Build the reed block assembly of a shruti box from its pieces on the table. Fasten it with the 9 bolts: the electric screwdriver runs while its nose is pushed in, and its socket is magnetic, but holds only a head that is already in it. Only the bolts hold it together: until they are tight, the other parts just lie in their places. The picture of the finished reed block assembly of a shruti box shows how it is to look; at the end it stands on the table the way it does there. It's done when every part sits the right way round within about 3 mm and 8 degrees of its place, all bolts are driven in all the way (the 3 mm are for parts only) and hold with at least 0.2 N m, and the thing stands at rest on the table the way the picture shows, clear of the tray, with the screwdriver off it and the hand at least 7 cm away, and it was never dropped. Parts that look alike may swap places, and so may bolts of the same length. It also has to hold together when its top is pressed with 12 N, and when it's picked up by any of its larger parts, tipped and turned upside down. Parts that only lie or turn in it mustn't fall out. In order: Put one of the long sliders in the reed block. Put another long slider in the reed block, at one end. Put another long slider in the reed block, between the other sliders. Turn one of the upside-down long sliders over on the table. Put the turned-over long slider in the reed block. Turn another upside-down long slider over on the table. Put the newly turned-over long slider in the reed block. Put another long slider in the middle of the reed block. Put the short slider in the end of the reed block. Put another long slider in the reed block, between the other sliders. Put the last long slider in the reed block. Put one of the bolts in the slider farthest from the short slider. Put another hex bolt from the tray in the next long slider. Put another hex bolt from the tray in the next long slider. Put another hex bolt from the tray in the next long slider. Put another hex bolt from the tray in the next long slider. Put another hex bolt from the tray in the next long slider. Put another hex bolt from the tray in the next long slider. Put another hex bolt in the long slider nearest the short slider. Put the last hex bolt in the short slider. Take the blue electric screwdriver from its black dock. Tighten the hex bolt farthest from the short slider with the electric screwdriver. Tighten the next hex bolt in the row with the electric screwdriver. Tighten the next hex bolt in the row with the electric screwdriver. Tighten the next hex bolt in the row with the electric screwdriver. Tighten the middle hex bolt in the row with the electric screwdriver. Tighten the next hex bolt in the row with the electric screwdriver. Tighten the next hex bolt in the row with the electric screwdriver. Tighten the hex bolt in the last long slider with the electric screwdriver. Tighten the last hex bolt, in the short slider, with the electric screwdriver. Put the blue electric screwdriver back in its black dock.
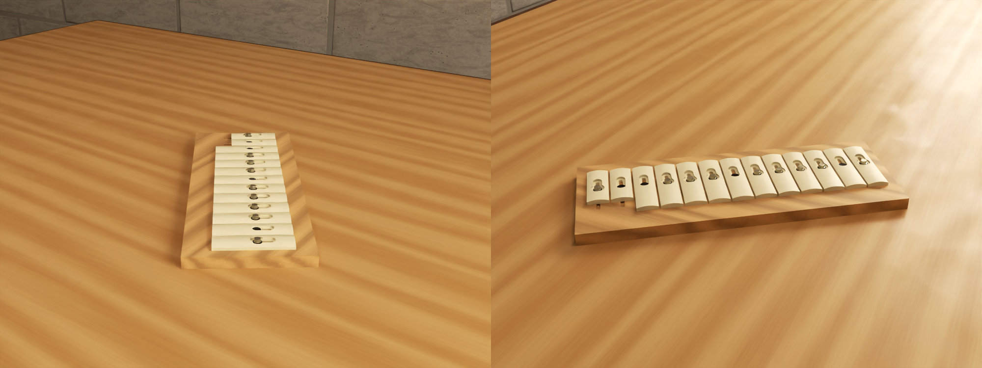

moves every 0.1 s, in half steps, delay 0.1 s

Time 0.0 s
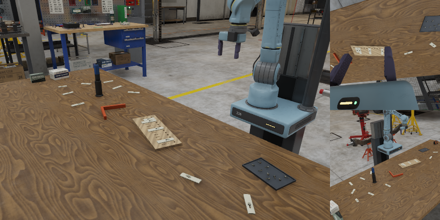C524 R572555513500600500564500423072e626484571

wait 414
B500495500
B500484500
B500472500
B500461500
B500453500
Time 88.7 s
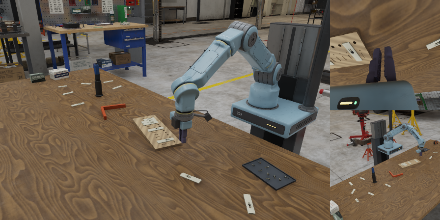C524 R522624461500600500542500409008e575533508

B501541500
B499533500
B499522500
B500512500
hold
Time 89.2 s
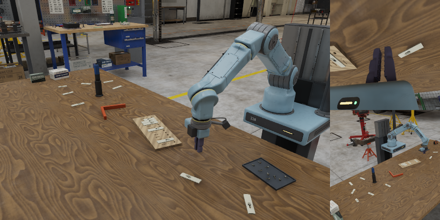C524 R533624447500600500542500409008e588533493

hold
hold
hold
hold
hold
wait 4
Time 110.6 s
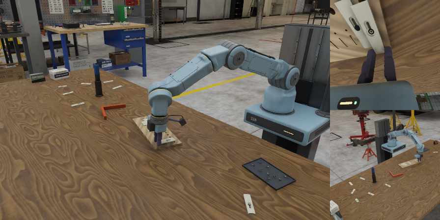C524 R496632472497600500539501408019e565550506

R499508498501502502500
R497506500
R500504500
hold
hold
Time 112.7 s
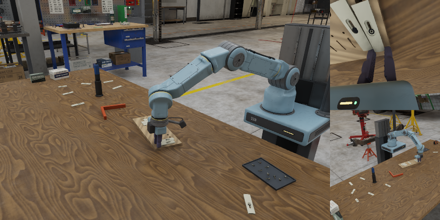C524 R496634472496600500538502407019e565551505

R500500500500500500505
hold
hold
hold
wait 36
R496500498
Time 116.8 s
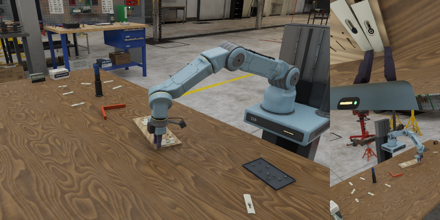C524 R496634472496600500538502407024e565551505

R494498495
R492500496
R492500496
hold
R497500500500500500485
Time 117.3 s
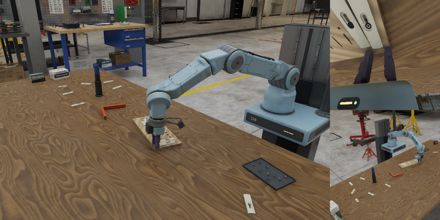C524 R494634471496600500538502407024e564554505

R500500503499498498500
R498500504499494496500
R498500507499492496500
R498502507499494496500
R502502506
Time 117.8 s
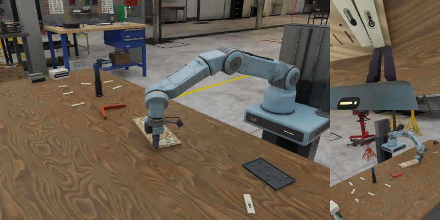C524 R494634472499600500542500409008e563555506

R505500504
R507498502
R507500502
R507500502
R507500502
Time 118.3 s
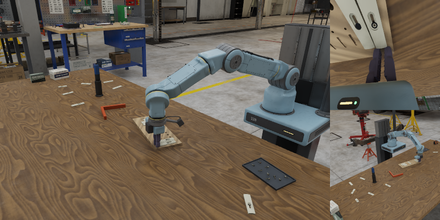C524 R495634473500600500542500409008e563554507

R504500502
hold
R497500500
R496500498
hold
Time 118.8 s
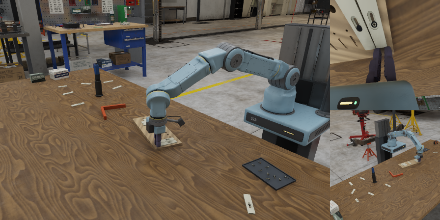C524 R496634473499600500542500409008e564553507

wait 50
R500498500
R502486499
R504472495500504500500
R515458484500514500500
R526452471500524500500
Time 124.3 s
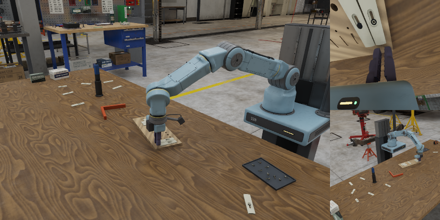C524 R496631472499600500541500409008e564551507

R537456463500532500500
R540466460500536500500
R544474458500538500500
R544478458500538500520
R542484456500538500500
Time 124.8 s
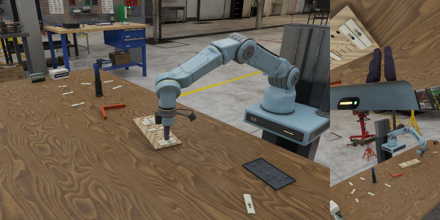C524 R505621463499600500512500401008e573543501

R540488460500536500500
R540490460500536500500
R540490460500536500500
R539492459500536500500
R540494460501536502500
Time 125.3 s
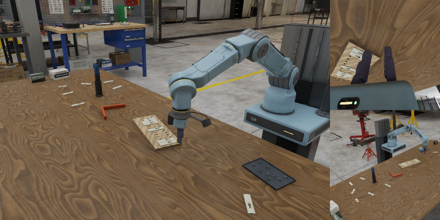C524 R517617451499600500477499403028e583539493

R541496458501538502500
R541496458500536500500
R541500458500536500500
R542500459500538500500
R542500459500538500500
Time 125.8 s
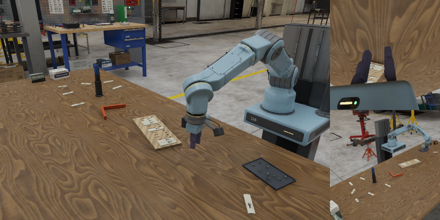C524 R528616440498600501445500417028e592539485

R542502459500538500500
R542502459501536502500
R540504460501536502500
R542506459500536500500
R543508461500538500500
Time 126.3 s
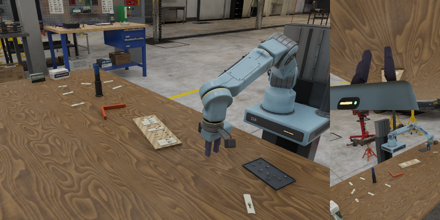C524 R540617429498600502419500441028e601542478

R543510461500538500500
R540512460500536500500
R539514462500536500500
R544518458502536499500
R544520458502536499500
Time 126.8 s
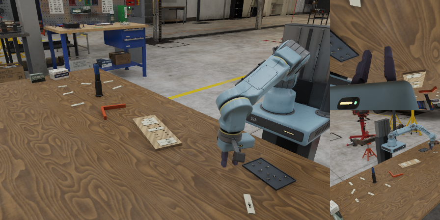C524 R551619419499600503404500473028e609547471

R540526463500536500500
R535530467500532500500
R528534474500524500500
R518534484500514500500
R510526493500506500500
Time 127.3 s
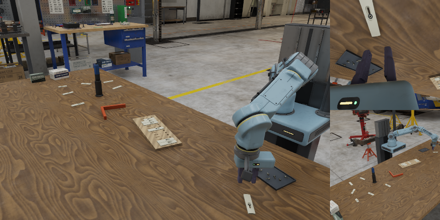C524 R562627409501600504400500504028e614556466

R502516496
hold
R500500500498500501500
hold
R500498500
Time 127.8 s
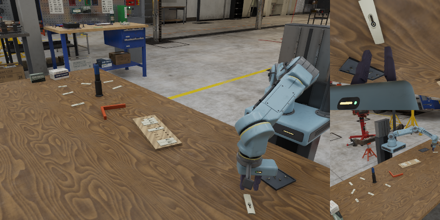C524 R563631408500600504400500507028e615558465

hold
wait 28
R500502500
R500508500
R500514500
R500518500502502499500
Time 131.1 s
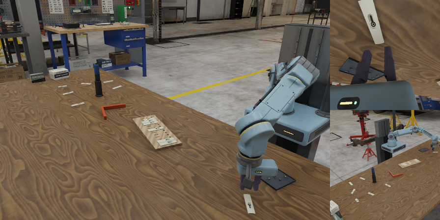C524 R563631408500600504400500507028e615558465

R500518500
R500518500500500500500
R500514500
R500512500
R500510500
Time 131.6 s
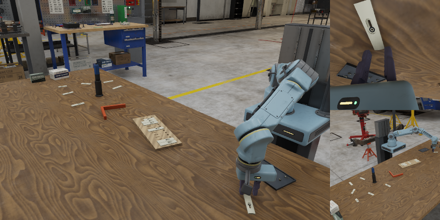C524 R563636408501600504400500508028e614561464

hold
R500500500500500500487
hold
hold
hold
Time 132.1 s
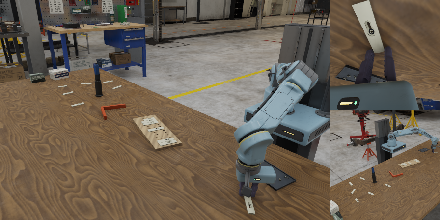C524 R563637408501600504400500508019e614562464

hold
R500500500500500500493
R500500500500500500504
hold
hold
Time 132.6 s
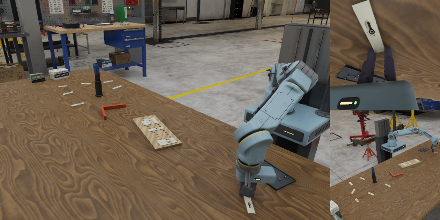C524 R563637408501600504400500507019e614562464

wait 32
R500498500
R500484500
R500468500
R500454500
R498446501
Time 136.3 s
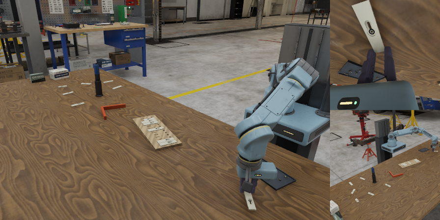C524 R563632408501600504400500507019e614560464

R500452500
R500468500
R499486498
hold
hold
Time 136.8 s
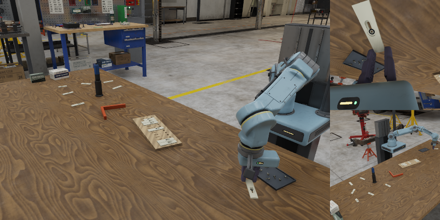C524 R563623408501600504400500508019e614555466

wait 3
B500497500
B500490500
B500481500
B500471500
B501463500
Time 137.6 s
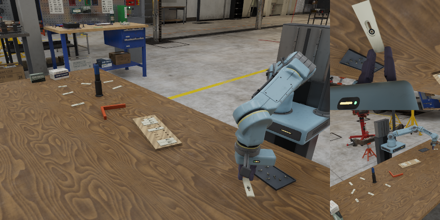C524 R560623411501600504400500507019e612555469

B501456500
R500500500 B500449500
B500444500
B500440500
B500437500
